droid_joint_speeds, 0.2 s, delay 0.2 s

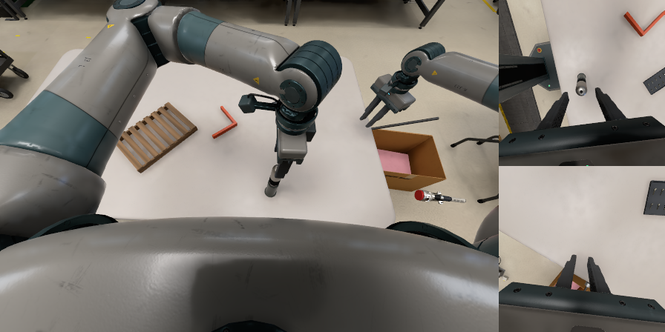R joints 73 61 -87 90 -98 78 -83, 601 -465 117, 0 0 -100, 92 40 0, 28. L joints 86 1 -84 128 -90 97 35, 332 -76 274, 0 0 -100, 100 -3 0, 66. Torso joints 766. Base. Camera 116 -2 709, 42 1 -91, 2 -100 0

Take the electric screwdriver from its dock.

[0.00, 0.00, 0.00, 0.00, 0.00, 0.00, 0.00, 0.78, -0.18, 0.01, -0.21, -0.02, -0.27, -0.07, -0.03, 0.48, 0.000, 0.000, 0.000, 0.00]
